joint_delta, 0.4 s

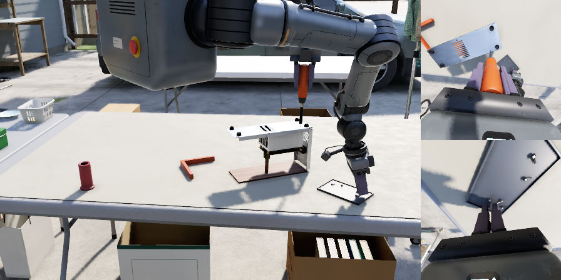R joints 83 26 -133 78 -46 -12 -172, 536 -273 29, 19 -17 -97, 67 74 0, 9. L joints 115 -3 -121 78 -64 30 34, 519 -25 326, 0 0 -100, 67 -74 0, 35. Torso joints 486. Base. Camera -522 -924 642, 55 75 -36, 80 -60 -2

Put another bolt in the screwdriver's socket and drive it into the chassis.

R500500500500500500500501 L497501496496501499495490 B500500500
